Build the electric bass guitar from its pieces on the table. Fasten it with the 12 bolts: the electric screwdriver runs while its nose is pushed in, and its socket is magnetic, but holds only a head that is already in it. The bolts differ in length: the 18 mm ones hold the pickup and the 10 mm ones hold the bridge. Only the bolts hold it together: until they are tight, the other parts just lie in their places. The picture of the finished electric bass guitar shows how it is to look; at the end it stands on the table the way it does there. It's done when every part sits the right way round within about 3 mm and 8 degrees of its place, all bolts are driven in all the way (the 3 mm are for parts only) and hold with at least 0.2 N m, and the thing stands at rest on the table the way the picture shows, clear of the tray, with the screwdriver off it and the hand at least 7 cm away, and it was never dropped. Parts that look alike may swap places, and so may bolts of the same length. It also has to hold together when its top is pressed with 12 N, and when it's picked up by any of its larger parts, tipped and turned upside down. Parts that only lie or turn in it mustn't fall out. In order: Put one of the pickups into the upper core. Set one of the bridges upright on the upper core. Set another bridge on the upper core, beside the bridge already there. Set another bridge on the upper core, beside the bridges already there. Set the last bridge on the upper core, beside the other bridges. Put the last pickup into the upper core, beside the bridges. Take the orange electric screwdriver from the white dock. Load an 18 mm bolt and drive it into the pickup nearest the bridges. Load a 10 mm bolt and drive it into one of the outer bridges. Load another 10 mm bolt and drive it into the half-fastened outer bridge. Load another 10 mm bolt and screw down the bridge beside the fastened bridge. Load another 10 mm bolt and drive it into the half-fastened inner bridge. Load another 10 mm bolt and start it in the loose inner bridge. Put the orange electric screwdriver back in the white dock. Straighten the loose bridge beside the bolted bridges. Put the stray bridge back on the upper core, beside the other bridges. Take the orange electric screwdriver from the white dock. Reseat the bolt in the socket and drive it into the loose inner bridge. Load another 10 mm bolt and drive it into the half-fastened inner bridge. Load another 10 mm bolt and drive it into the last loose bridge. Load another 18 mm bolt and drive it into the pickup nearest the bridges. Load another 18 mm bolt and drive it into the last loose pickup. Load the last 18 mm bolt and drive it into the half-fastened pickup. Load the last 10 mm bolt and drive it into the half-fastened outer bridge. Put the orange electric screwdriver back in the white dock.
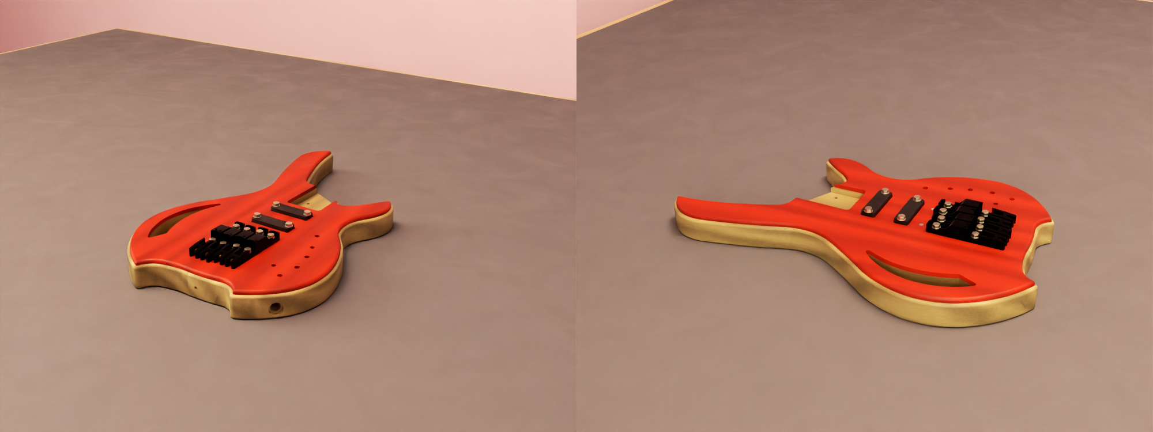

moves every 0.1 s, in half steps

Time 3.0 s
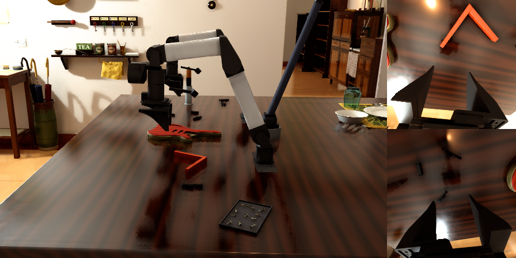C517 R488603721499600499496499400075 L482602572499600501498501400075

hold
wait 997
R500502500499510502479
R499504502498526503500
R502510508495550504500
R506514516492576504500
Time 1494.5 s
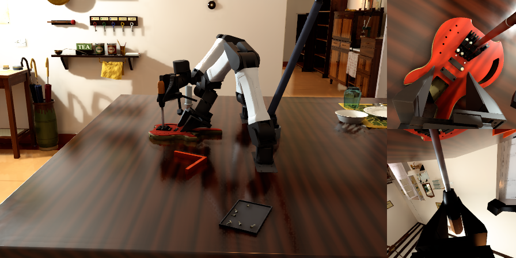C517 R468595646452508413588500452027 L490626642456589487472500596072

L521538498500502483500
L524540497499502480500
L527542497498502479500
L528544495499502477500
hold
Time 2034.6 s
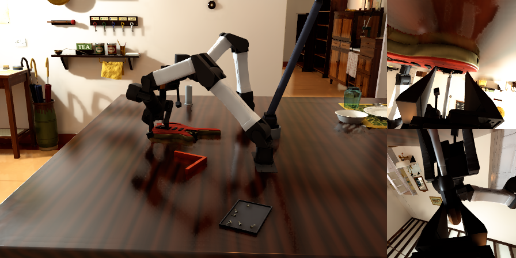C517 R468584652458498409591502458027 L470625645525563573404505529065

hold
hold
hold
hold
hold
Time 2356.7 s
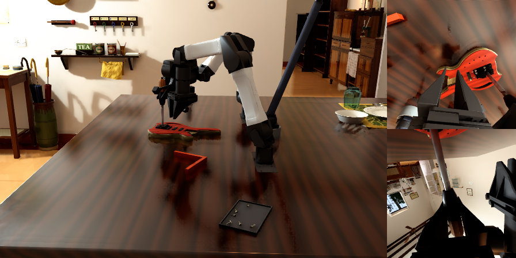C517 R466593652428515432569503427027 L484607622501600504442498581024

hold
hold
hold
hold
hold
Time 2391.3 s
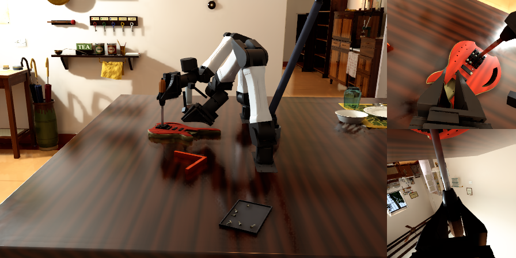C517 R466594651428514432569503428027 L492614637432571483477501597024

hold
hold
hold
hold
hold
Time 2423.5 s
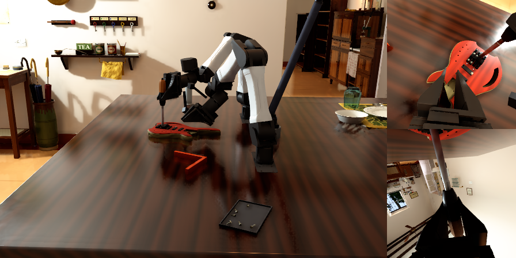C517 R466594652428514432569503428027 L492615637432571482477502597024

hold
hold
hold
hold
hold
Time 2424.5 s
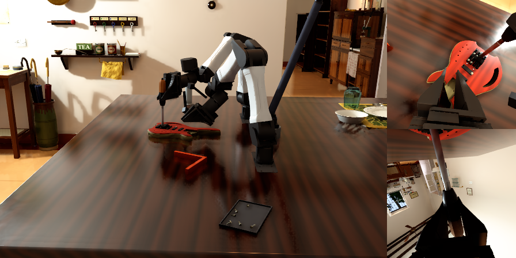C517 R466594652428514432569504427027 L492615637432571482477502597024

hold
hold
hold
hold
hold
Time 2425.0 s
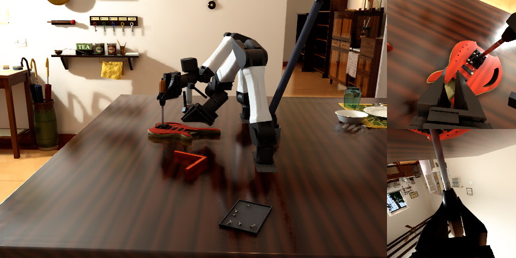C517 R466594652428514432569504427027 L492615637432571482477502597024

hold
hold
hold
hold
hold
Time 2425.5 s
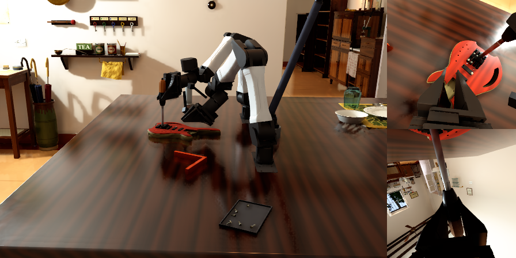C517 R466594652428514432569504427027 L492615637432571482477502597024

hold
hold
hold
hold
hold
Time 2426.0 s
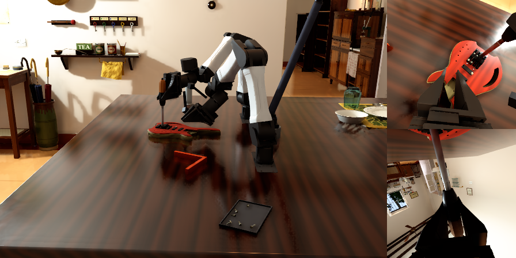C517 R466594652428514432569504427027 L492615637432571482477502597024

hold
hold
hold
hold
hold
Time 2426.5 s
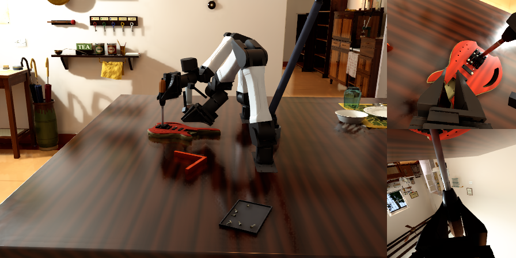C517 R466594652428514432569504427027 L492615637432571482477502597024

hold
hold
hold
hold
hold
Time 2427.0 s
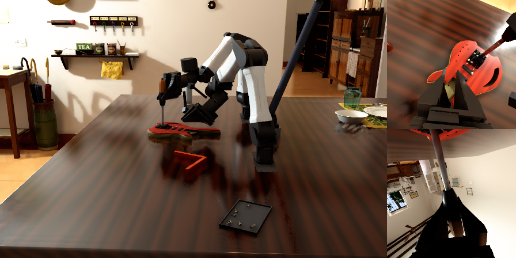C517 R466594652428514432569504427027 L492615637432571482477502597024

hold
hold
hold
hold
hold
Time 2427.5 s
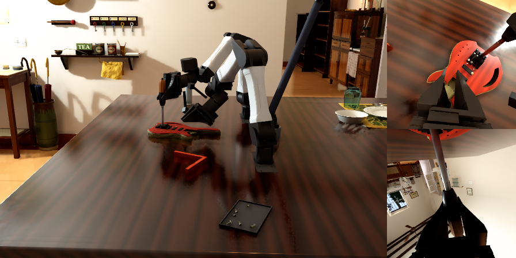C517 R466594652428514432569504427027 L492615637432571482477502597024

hold
hold
hold
hold
hold
hold
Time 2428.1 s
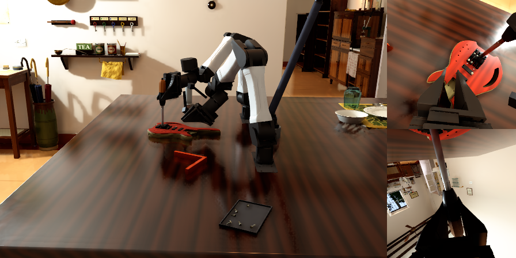C517 R466594652428514432569504427027 L492615637432571482477502597024

hold
hold
hold
hold
hold
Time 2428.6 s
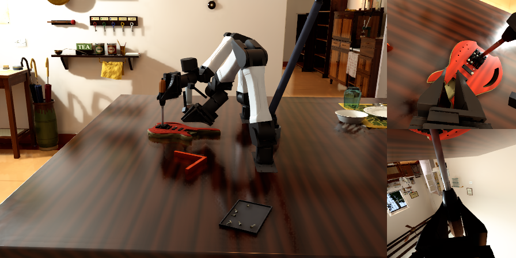C517 R466594652428514432569504427027 L492615637432571482477502597024

hold
hold
hold
hold
hold
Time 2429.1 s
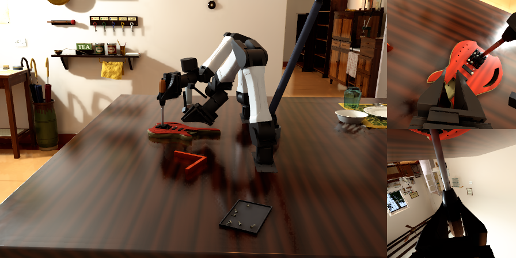C517 R466594652428514432569504427027 L492615637432571482477502597024

hold
hold
hold
hold
hold
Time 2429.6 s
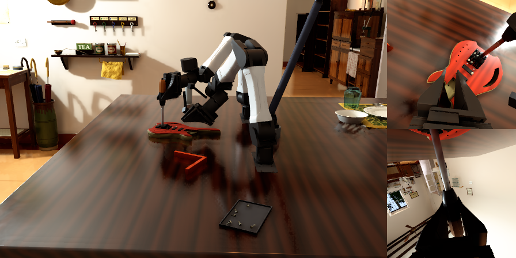C517 R466594652428514432569504427027 L492615637432571482477502597024

hold
hold
hold
hold
hold
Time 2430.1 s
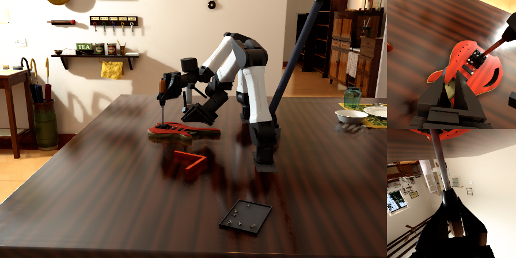C517 R466594652428514432569504427027 L492615637432571482477502597024

hold
hold
hold
hold
R501494498499498502500
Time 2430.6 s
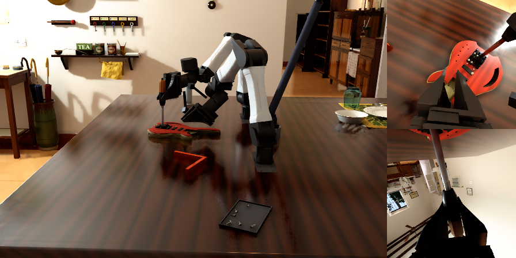C517 R466594652428514432569504427027 L492615637432571482477502597024

R502496497
R504498498
R504500498498498499500
R503502499
R503504499
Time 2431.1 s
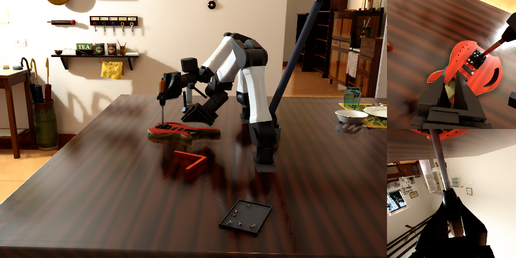C517 R466594653428514432569504428027 L492615637432571482477502597024

R504506498499498497500
R506506499
R506508499501498496500
hold
R506510499
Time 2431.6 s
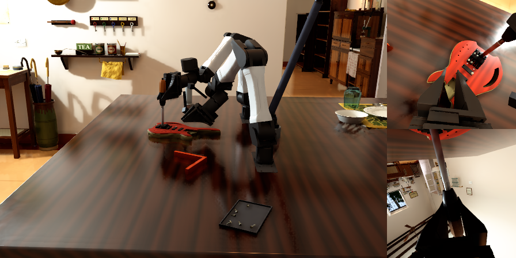C517 R466594653428514432569504428027 L492615637432571482477502597024

hold
hold
hold
hold
hold
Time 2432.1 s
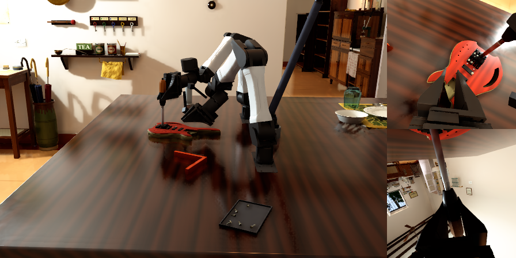C517 R466594653428514432569504428027 L492615637432571482477502597024

hold
hold
hold
hold
R506510499
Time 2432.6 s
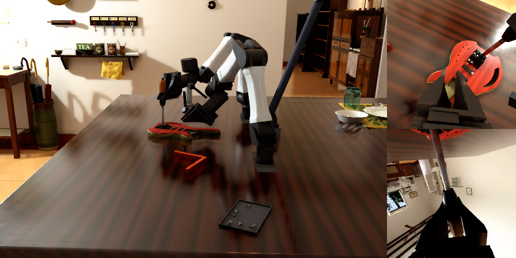C517 R466594653428514432569504428027 L492615637432571482477502597024

hold
hold
hold
hold
hold
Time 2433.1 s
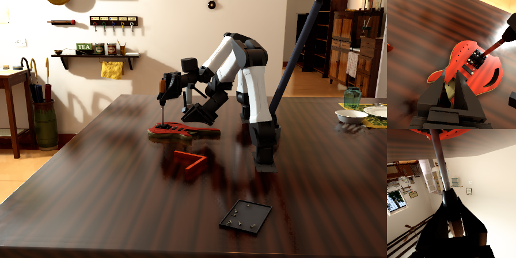C517 R466594653428513432569504428027 L492615637432571482477502597024

hold
hold
hold
hold
hold
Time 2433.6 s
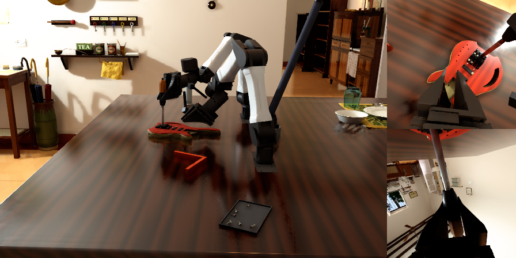C517 R466594653428513432569504428027 L492615637432571482477502597024

hold
hold
hold
hold
hold
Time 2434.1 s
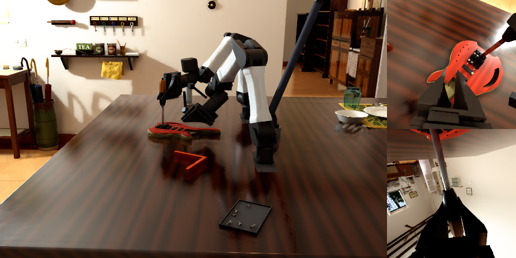C517 R466594653428513432569504428027 L492615637432571482477502597024

hold
hold
hold
hold
hold
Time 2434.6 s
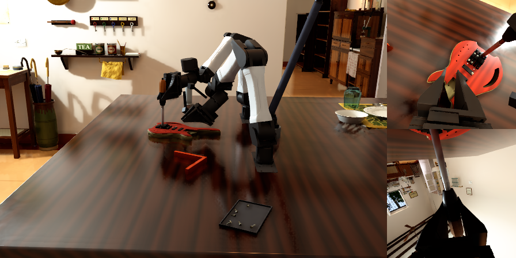C517 R466594653428513432569504428027 L492615637432571482477502597024

hold
hold
hold
hold
hold
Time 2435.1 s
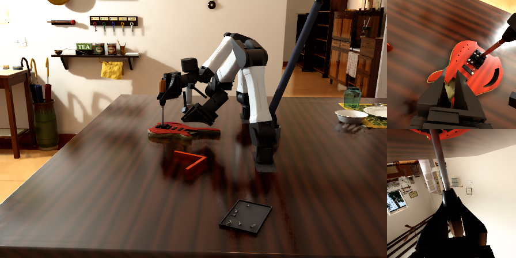C517 R466594653428513432569504428027 L492615637432571482477502597024

hold
hold
hold
hold
hold
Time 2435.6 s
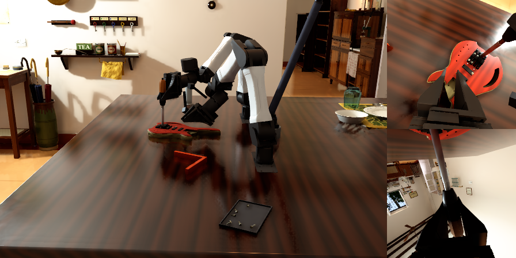C517 R466594653428513432569504428027 L492615637432571482477502597024

hold
hold
hold
hold
hold
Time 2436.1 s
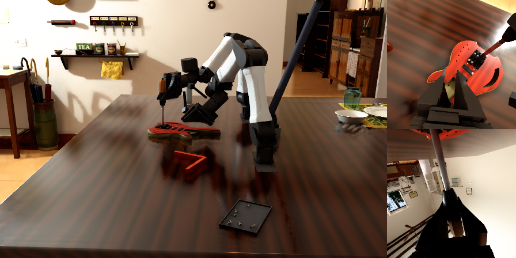C517 R466594653428513432569504428027 L492615637432571482477502597024

hold
hold
hold
hold
hold
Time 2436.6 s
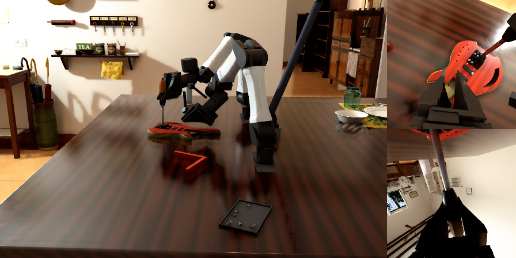C517 R466594653428513432569504428027 L492615637432571482477502597024

hold
hold
hold
hold
hold
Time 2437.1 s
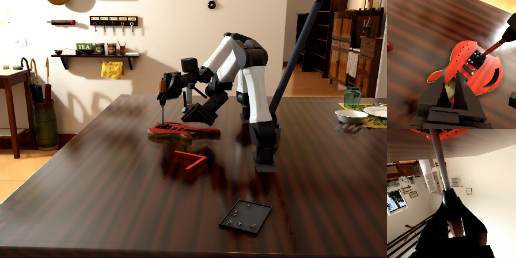C517 R466594653428513432569504428027 L492615637432571482477502597024

hold
hold
hold
hold
hold
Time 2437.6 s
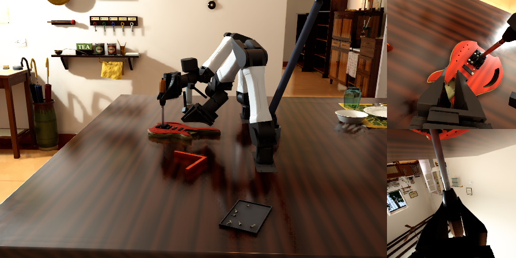C517 R466594653428513432569504428027 L492615637432571482477502597024

hold
hold
hold
hold
hold
hold
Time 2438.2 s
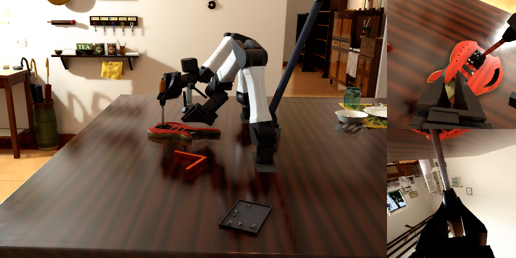C517 R466594653428513432569504428027 L492615637432571482477502597024

hold
hold
hold
hold
hold
